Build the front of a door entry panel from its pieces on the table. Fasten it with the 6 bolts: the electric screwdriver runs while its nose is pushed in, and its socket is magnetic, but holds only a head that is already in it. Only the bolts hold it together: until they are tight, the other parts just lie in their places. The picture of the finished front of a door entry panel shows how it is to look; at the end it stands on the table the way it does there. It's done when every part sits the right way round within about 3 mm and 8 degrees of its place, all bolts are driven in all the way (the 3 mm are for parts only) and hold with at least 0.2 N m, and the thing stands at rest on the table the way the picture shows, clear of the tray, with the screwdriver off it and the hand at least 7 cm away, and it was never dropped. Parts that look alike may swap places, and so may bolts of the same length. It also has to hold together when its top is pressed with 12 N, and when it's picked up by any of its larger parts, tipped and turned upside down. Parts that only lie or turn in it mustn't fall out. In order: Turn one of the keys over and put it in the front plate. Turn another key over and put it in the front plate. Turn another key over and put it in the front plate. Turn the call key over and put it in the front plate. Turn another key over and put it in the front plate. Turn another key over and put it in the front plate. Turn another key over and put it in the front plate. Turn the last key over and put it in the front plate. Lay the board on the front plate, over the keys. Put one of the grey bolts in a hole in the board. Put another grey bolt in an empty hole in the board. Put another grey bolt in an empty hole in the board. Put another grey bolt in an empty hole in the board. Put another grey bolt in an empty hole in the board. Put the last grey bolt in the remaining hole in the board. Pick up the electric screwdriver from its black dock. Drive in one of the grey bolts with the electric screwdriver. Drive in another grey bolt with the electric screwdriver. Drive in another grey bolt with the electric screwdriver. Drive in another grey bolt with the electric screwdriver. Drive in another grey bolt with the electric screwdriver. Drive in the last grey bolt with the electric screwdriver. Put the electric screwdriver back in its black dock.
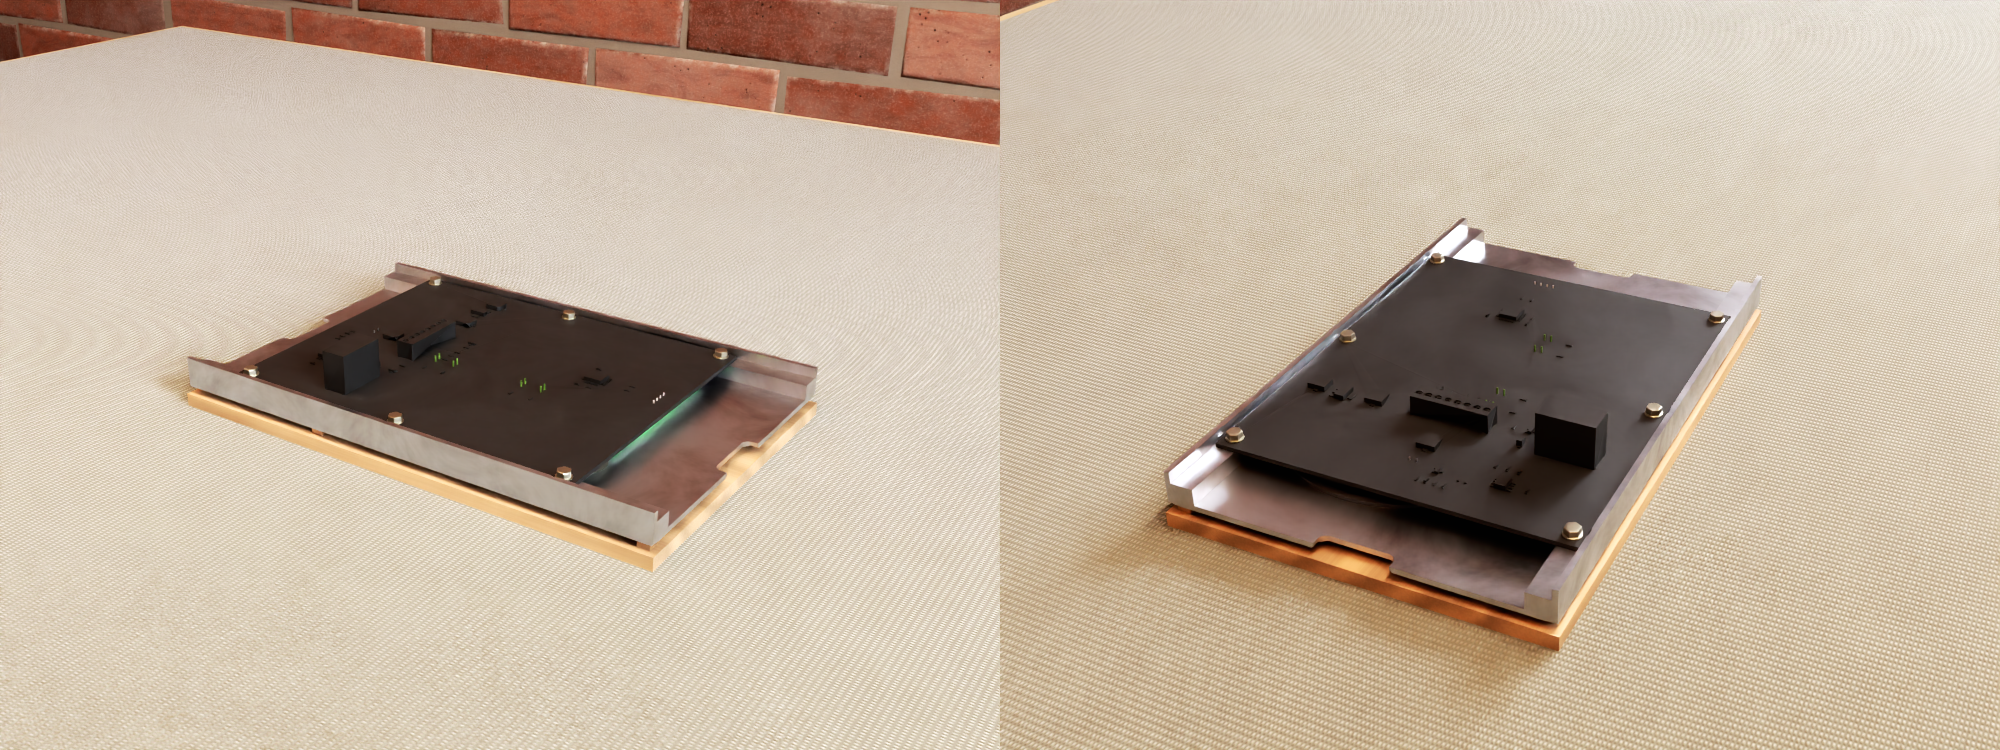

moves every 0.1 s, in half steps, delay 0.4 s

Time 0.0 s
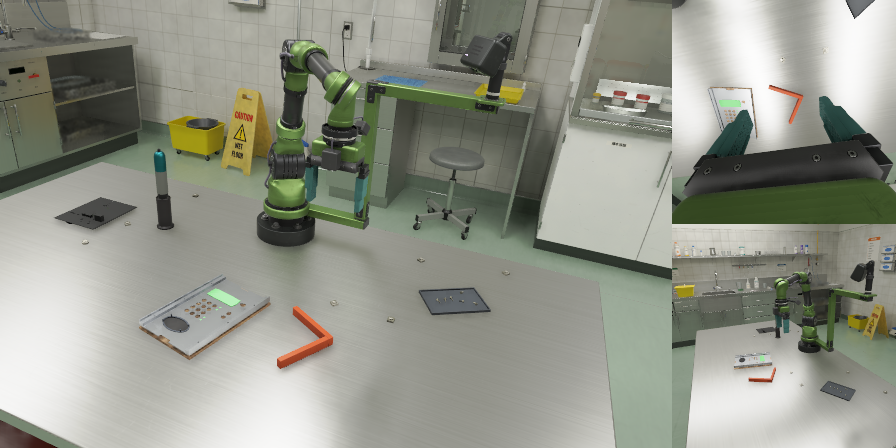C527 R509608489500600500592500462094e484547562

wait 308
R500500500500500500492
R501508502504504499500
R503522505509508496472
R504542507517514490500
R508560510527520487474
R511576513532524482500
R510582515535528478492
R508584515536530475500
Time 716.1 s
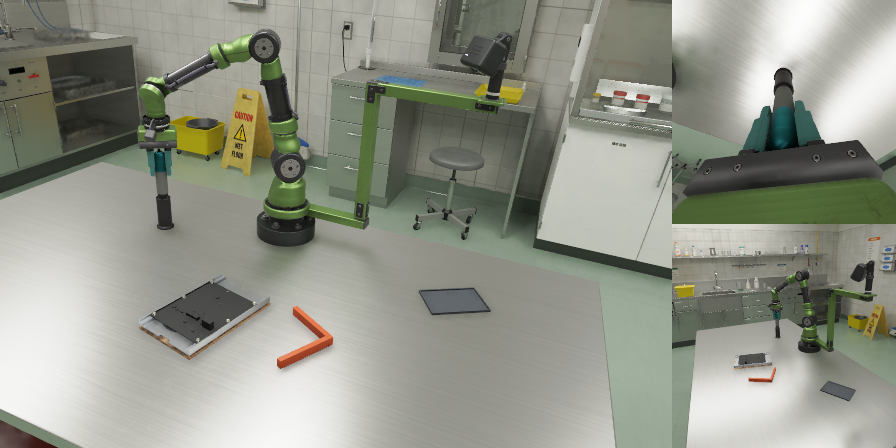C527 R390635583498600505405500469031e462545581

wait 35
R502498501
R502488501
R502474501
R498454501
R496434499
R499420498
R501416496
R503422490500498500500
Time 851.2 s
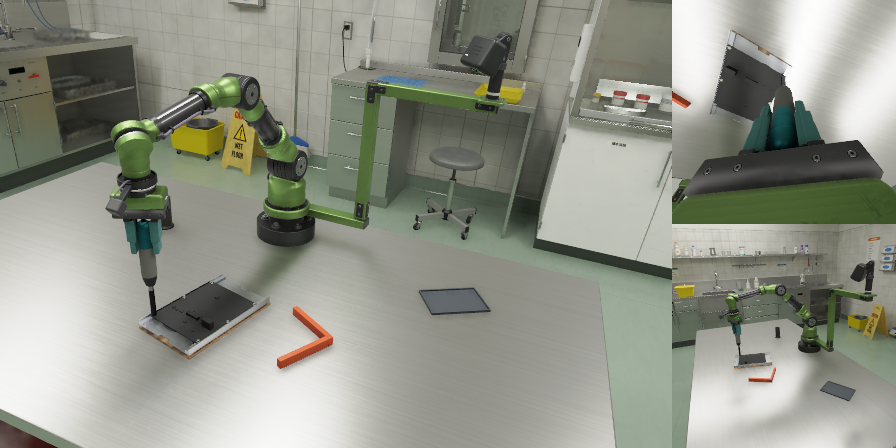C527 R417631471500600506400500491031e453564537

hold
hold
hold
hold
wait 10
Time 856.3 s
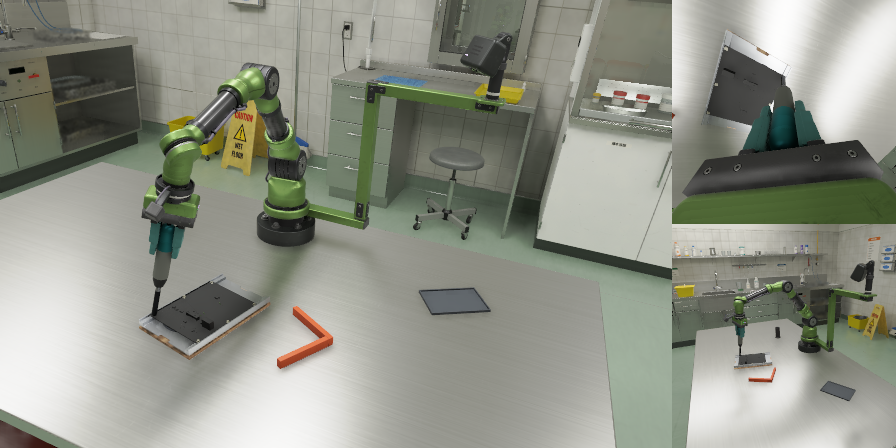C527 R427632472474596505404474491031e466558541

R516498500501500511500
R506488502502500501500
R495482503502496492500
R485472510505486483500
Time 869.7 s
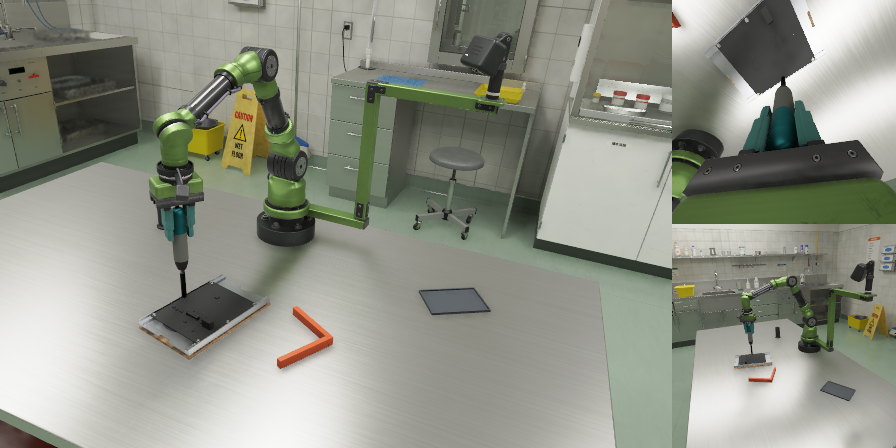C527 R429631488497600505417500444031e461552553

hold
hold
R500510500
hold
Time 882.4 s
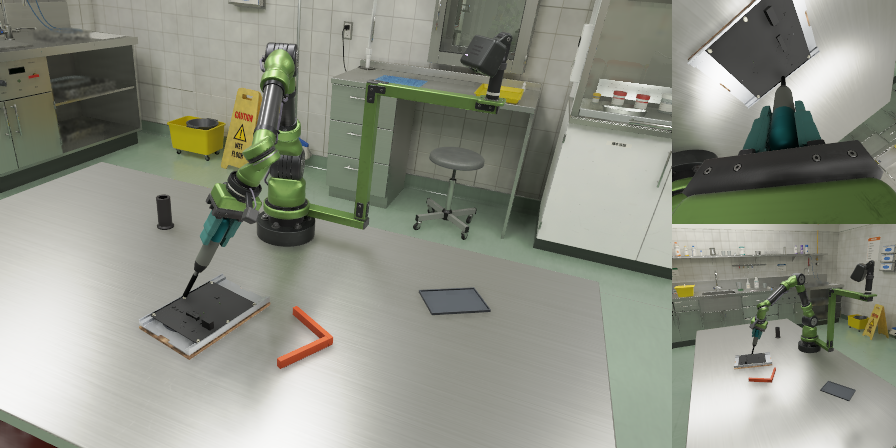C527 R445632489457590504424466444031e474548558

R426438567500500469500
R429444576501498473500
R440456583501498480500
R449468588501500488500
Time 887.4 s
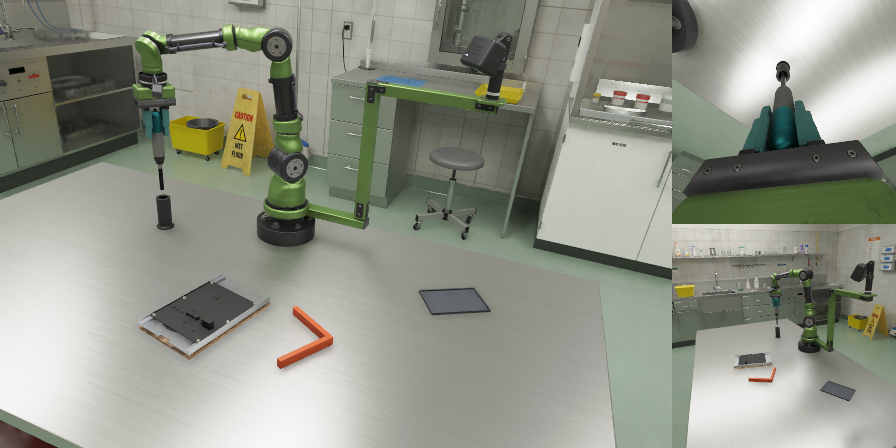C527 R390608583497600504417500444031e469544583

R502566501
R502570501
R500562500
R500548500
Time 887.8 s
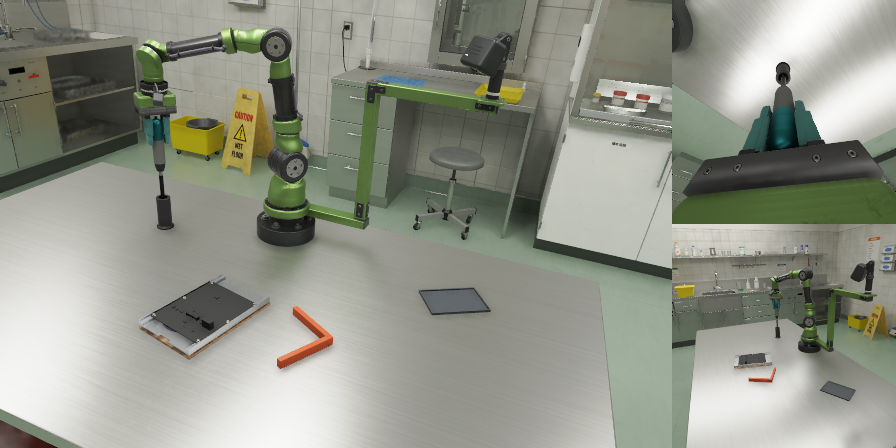C527 R390616583497600504417500444031e468544582

R500534500
R502526501
R502518501
R500512500
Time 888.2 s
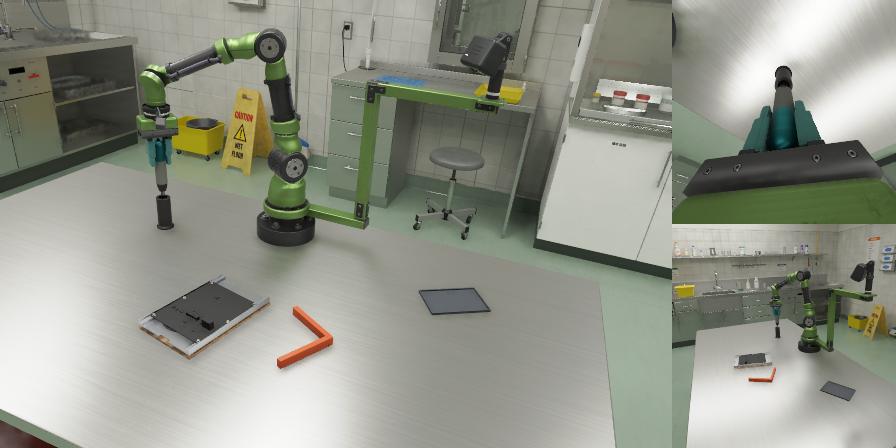C527 R390630583497600504417500444031e465545580

R500506500
hold
hold
hold
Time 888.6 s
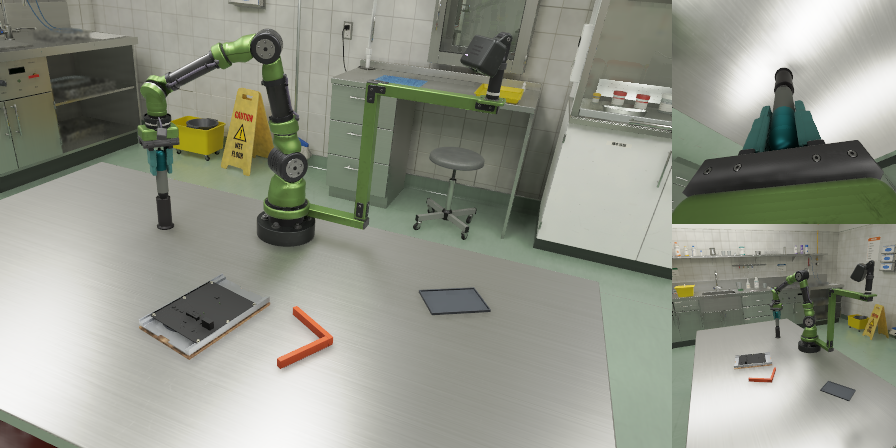C527 R390635583497600504417500444031e463545579

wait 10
R500502500501500498527
hold
hold
hold
hold
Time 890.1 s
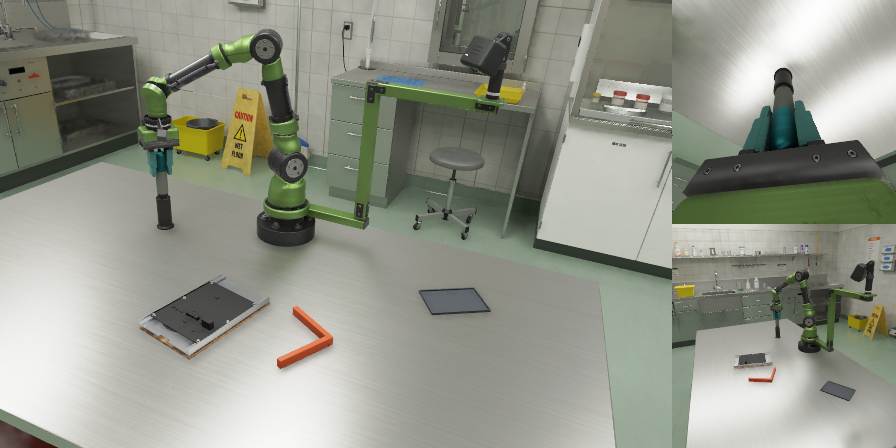C527 R390635583497600504417500444031e463545579

hold
R500496500
R502488499
R502476499
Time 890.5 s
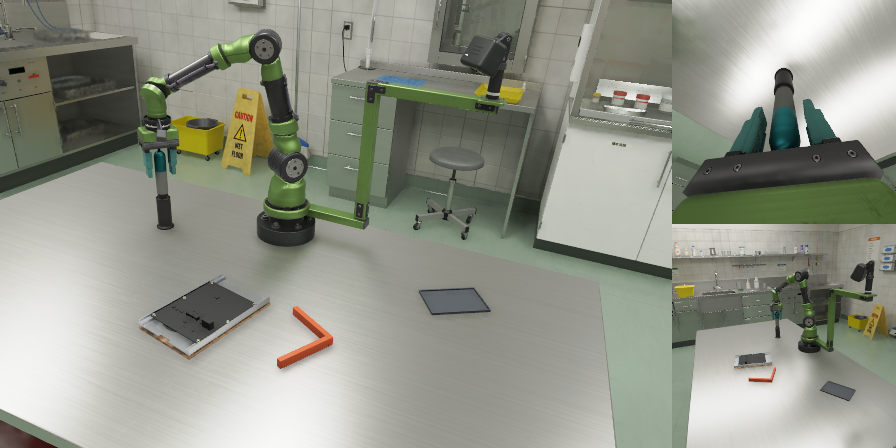C527 R390635583497600504417500444058e463545579

R502456499
R504438499
R506432502
R505438504
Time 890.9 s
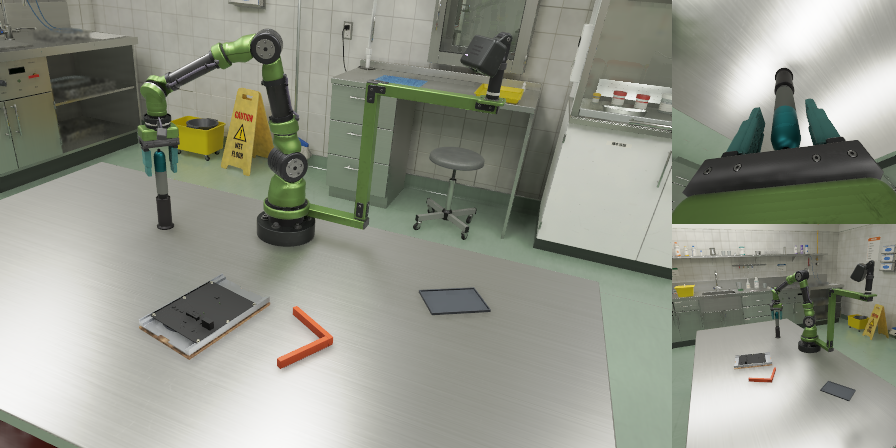C527 R391633583497600504417500444058e464545580

R506454502
R504472501
R502488501
R500496500
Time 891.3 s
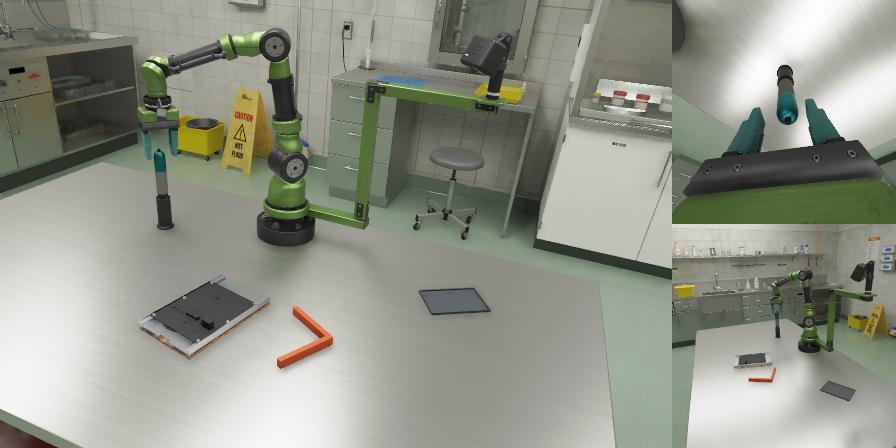C527 R392619583497600504417500444058e469544583

hold
hold
hold
hold
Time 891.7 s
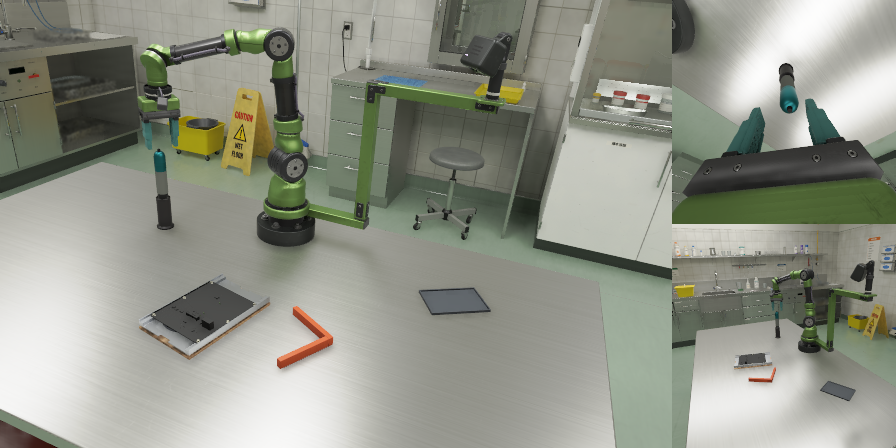C527 R392615583497600504417500444058e471544584

hold
hold
hold
hold
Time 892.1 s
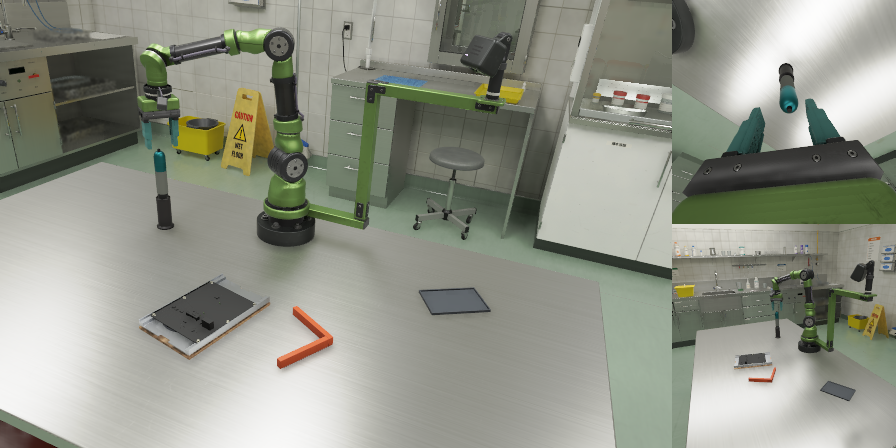C527 R392615583497600504417500444058e471544584

hold
hold
hold
hold
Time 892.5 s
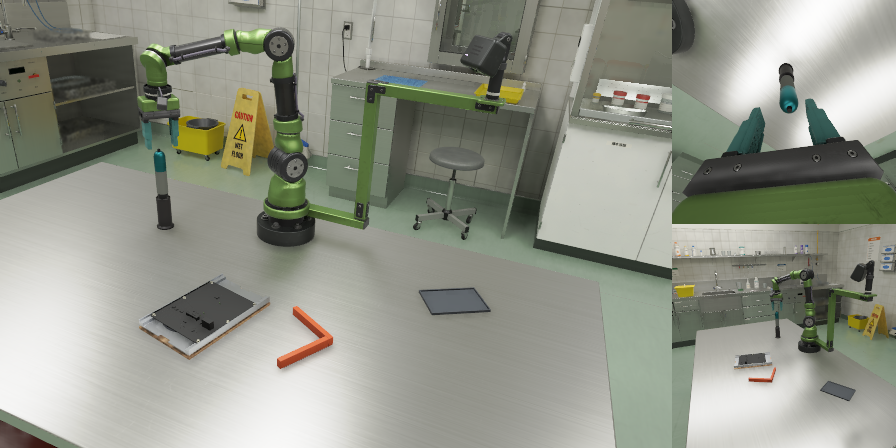C527 R392615583497600504417500444058e471544584

done
